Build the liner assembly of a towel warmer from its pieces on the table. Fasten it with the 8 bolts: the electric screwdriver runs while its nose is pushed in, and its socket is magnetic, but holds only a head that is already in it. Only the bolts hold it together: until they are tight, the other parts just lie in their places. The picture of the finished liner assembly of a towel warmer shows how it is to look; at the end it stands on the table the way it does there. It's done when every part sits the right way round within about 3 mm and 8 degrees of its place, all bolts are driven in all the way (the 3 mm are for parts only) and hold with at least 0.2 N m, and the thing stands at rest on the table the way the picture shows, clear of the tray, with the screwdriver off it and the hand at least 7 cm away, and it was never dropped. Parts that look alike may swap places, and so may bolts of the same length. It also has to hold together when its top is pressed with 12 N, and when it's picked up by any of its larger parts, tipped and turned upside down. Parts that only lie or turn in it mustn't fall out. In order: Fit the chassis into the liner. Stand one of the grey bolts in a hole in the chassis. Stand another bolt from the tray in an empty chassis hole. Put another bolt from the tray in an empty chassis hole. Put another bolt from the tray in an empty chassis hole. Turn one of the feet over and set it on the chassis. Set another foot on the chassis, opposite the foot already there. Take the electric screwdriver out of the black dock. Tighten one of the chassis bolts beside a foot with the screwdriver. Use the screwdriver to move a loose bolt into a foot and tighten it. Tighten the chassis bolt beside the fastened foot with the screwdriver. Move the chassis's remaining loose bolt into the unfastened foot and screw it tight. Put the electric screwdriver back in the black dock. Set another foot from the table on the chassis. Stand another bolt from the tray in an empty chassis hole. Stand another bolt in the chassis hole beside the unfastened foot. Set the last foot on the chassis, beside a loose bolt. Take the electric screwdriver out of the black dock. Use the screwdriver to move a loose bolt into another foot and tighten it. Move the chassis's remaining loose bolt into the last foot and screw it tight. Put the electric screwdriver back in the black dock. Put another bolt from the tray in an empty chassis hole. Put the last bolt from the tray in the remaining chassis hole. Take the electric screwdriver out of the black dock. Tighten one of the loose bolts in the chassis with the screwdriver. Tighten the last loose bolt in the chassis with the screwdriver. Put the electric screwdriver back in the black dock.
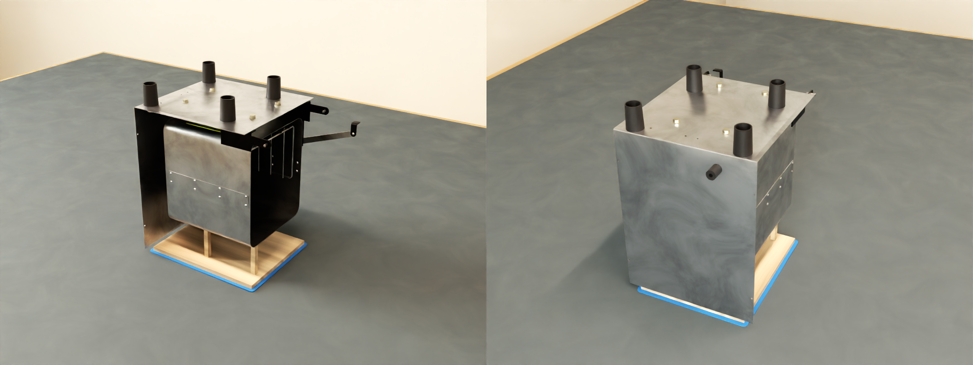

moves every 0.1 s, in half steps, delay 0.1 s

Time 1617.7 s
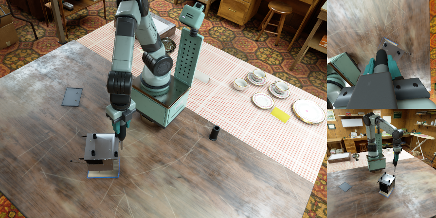C549 R485709403500600499424500435035e486624481

R599508509500520500500
R601508513500520498500
R599506515500520498500
R598508518500520500500
R600510521500518500500
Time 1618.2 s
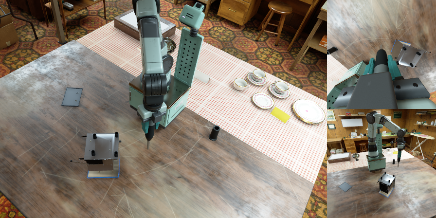C549 R512711407500600499413500451035e498620481

R597510524502518500500
R595510526500518500500
R596512530500516500500e521498495
R594512532500516498500
R594514534502516498500
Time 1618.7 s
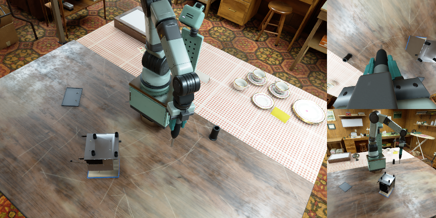C549 R539715415499600499406499466035e506619481

R592514537502516500500
R591514539500516500500
R587516541500516498500
R586518546500516498500
R585520554500516500500
